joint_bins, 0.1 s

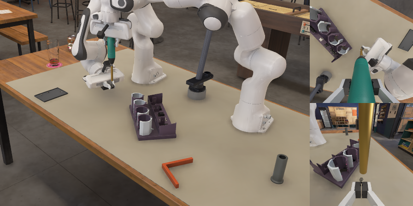R joints -5 17 0 152 92 77 11, 428 -212 118, 17 96 -22, 99 -17 0, 2. L joints 13 34 57 85 -29 76 95, 434 -200 344, 0 0 -100, 37 -93 0, 36. Camera 1479 1068 888, -65 -61 -46, -70 72 4

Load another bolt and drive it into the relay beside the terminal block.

128 128 128 128 128 128 128 1 128 128 127 130 127 126 129 84
